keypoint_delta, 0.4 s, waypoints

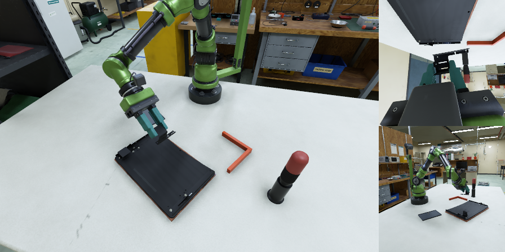R -102 378 383, 52 67 -52, 62 13 78, 31. Camera 542, -2 69 73, 100 2 0

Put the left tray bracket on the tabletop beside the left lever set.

R495587402524471491522459478
